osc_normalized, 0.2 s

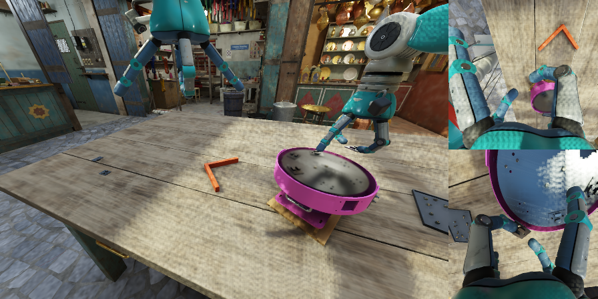R 576 -89 153, -7 1 -100, 80 59 -5, 29, tips 0 -22 111, 83 0 118, 0 21 110, -81 0 119. L 369 216 279, 0 0 -100, 70 71 0, 29, tips 0 21 111, 96 0 109, 0 -21 111, -96 0 109. Base. Head 26 28. Camera 158 41 321, 79 39 -48, 45 -90 0

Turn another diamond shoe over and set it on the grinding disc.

[-0.028, 0.017, -0.015, -0.006, -0.032, -0.020, 0.54, 0.000, 0.000, 0.000, 0.000, 0.000, 0.000, 0.000, 0.000, 0.000, 0.000, 0.000, 0.000, 0.000, 0.000, 0.000, 0.000, 0.000, 0.000, 0.54, 0.000, 0.000, 0.000, 0.000, 0.000, 0.000, 0.000, 0.000, 0.000, 0.000, 0.000, 0.000, 0.000, 0.000, 0.000, 0.000, 0.000]
